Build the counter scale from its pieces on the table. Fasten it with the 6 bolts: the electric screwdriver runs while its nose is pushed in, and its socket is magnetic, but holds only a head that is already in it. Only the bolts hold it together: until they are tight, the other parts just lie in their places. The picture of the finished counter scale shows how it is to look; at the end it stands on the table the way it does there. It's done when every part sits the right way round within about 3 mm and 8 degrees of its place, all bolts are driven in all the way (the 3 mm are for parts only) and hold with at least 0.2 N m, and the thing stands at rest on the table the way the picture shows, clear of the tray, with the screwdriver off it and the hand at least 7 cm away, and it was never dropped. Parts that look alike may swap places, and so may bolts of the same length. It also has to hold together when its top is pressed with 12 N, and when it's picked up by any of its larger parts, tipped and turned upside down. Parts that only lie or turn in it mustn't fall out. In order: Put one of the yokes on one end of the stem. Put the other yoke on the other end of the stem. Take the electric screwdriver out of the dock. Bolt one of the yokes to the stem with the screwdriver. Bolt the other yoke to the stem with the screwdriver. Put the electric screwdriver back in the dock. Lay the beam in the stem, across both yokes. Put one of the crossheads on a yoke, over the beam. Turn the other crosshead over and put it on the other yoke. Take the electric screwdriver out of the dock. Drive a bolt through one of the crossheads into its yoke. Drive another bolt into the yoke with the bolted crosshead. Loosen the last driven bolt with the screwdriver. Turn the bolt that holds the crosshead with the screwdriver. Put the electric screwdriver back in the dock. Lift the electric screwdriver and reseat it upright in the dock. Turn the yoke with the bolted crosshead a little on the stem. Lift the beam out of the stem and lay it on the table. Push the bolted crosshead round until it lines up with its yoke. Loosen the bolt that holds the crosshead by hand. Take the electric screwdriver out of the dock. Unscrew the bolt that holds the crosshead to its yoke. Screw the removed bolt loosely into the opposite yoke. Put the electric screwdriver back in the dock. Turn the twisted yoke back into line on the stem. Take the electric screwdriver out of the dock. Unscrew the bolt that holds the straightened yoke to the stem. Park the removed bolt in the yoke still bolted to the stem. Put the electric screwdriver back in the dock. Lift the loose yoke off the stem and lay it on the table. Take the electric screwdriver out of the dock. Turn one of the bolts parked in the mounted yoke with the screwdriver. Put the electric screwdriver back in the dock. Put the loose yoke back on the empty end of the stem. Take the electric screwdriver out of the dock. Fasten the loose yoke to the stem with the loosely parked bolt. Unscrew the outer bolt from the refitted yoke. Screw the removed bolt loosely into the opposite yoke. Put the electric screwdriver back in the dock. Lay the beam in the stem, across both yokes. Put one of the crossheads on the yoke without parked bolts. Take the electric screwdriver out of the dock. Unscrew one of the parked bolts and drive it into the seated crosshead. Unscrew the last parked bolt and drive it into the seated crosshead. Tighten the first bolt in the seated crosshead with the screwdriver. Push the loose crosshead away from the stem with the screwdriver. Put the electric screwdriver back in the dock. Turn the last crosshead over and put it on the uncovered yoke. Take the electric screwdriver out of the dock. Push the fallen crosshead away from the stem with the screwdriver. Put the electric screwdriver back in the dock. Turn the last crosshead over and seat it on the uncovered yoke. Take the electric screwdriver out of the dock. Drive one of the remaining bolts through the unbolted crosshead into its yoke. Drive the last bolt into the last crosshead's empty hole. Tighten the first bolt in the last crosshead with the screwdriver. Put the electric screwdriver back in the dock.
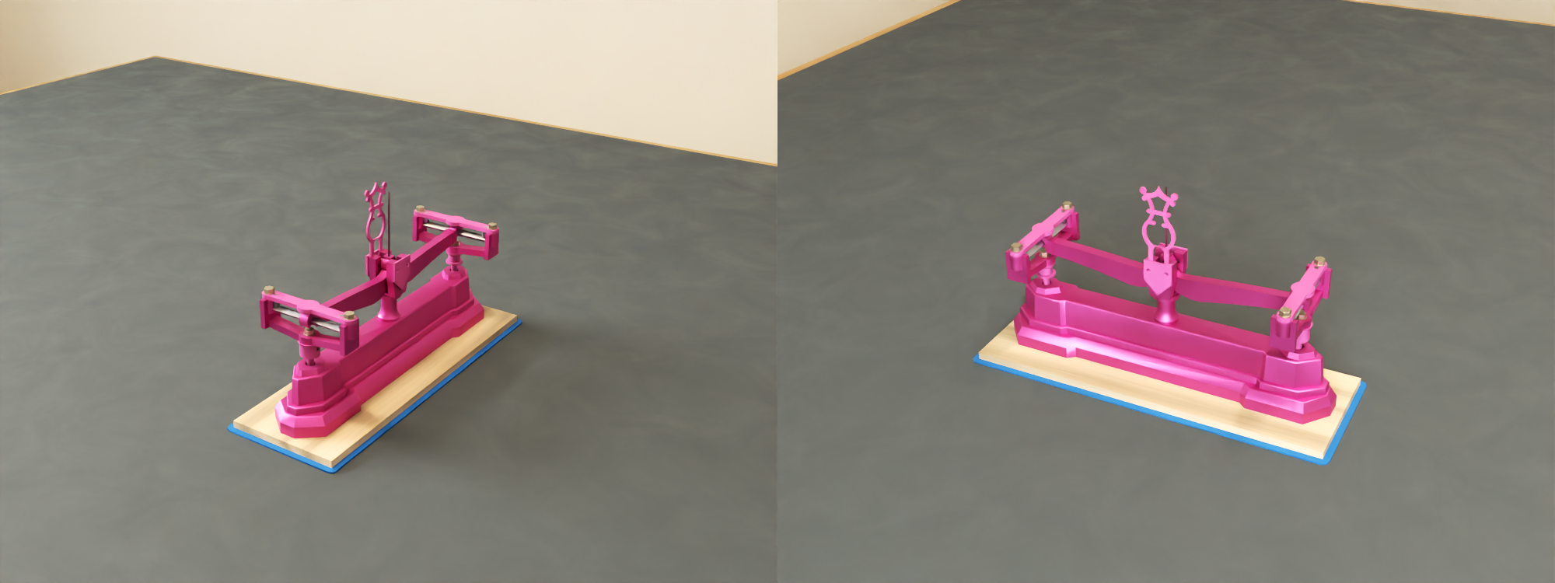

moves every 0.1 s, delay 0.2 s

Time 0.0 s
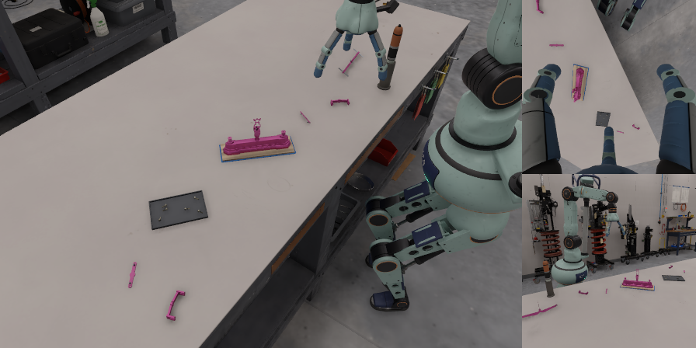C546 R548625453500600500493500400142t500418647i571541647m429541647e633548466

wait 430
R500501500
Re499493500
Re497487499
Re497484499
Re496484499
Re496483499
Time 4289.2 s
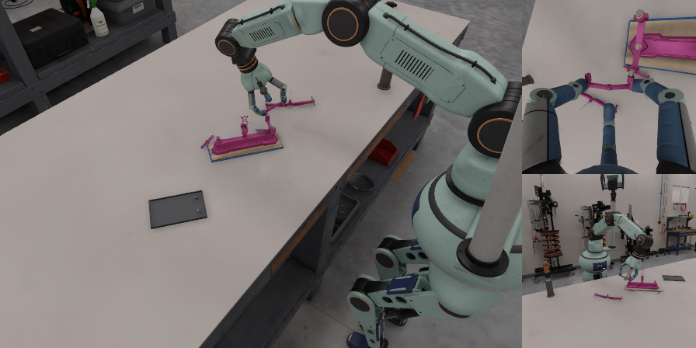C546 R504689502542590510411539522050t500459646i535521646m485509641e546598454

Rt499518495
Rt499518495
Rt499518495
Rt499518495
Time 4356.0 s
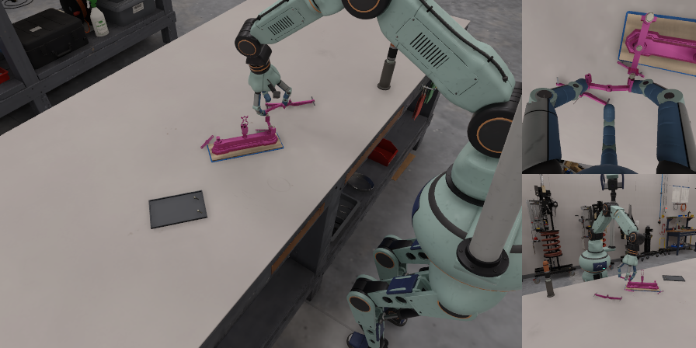C546 R504689502521596519403519511051t500459646i533521646m483510642e553582451

Rt499515496
Rt499515496
Rt499515497
Rt499515497
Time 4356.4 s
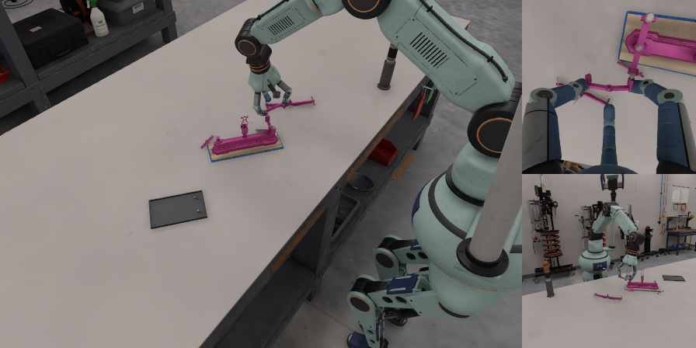C546 R504689502521596519403519511051t500459646i533521646m483510642e553582451

Rt499515497
Rt499515497
Rt499515496
Rt499515496
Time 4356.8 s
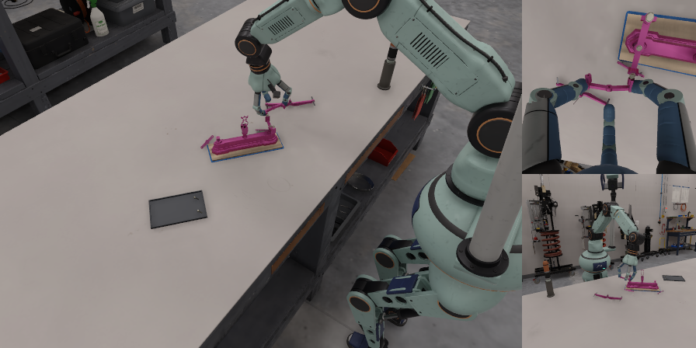C546 R504689502521596519403519511051t500459646i533521646m483510642e553582451

Rt499515496
Rt499515497
Rt499515497
Rt499515497
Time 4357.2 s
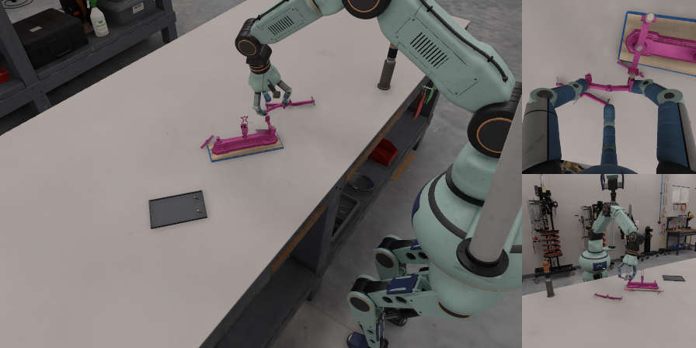C546 R504689502521596519402519511051t500459646i533521646m483510642e553582451

R500500498500499499500t499515497
R500500498501499498500t499515496
R500500498501500497500t499515496
R500500498501500497500t499515497
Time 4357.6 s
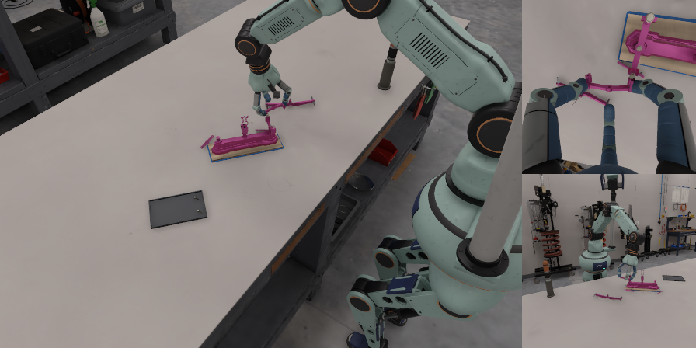C546 R504689501522596520403520511051t500459647i533521646m483510642e553582450

R500499498t499515496
Rt499515496i492481496
R501500498500500499500t499515496
Rt499515496
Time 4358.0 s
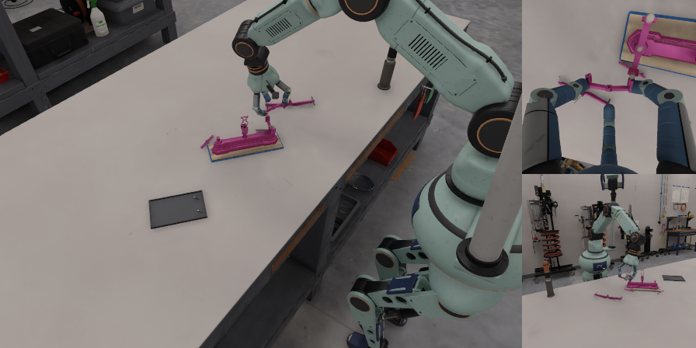C546 R504689501524595521403522511051t500459647i532521646m483510642e552583450

Rt499515496
Rt499515496
Rt499515496
Rt499515496
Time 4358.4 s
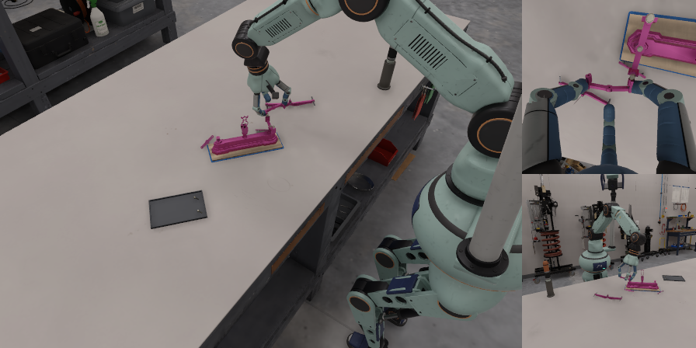C546 R504689501524595521403522511050t500459646i532521646m483510642e552583450

Rt499515496
Rt499515496
Rt499515496
Rt499515496
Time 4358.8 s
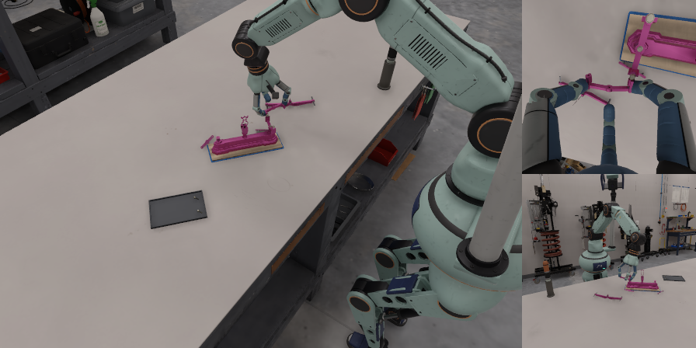C546 R504689501524595521403522512050t500459646i532521646m483510642e552583450

Rt499515496
Rt499515496
Rt499515496
R500500498500500499500t499515496
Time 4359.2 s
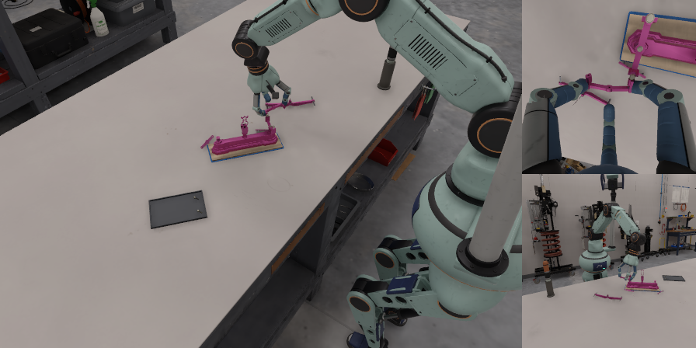C546 R504689501524595521403522512050t500459646i532521646m483510642e552583450

R500500498500500498500t499515496
R499500498501500497500t499515496
R499500498501500497500t499515496
R499500498501499497500t499515496
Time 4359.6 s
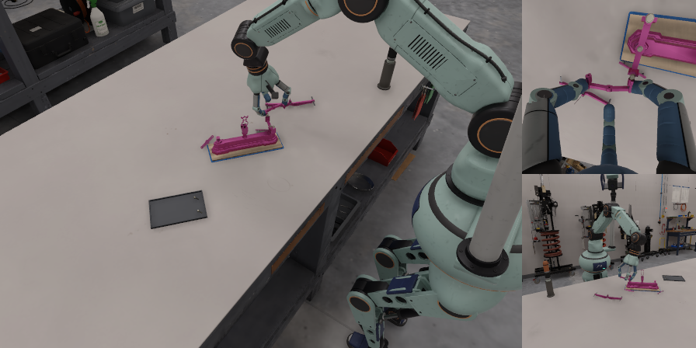C546 R504689501526594521404523512050t500459646i532521646m483510642e552583450

R500500498501499497500t499516496
R500500498t499516496
Rt499515496
R500500498500500499500t499515496
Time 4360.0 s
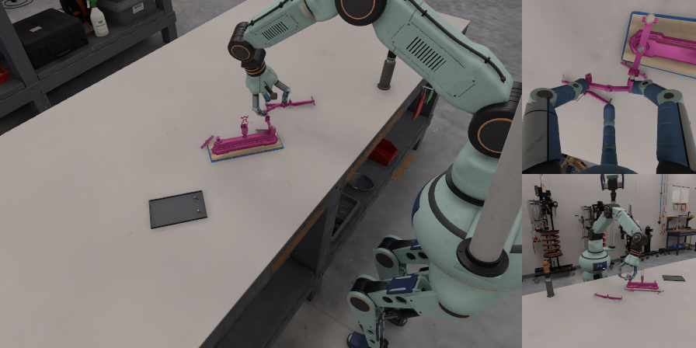C546 R504689501529593523404526512050t500459646i532521646m483510642e550585449

Rt499515496
Rt499515496
Rt499515496
Rt499515496
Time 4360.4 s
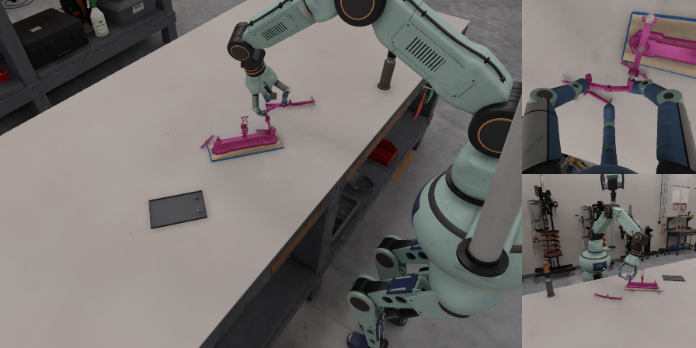C546 R504689501529593523404527512050t500459646i532521646m483510642e550585449

Rt499515496
Rt499515497
Rt499515497
Rt499515496
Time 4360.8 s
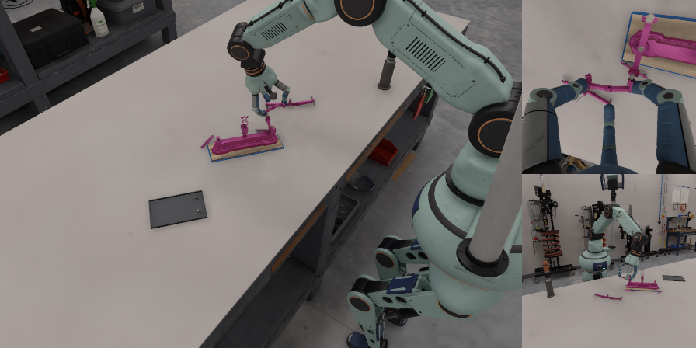C546 R504689501529593523404527512050t500459646i532521646m483510642e550585449

Rt499516496
Rt499516496
Rt499516496
Rt499515496
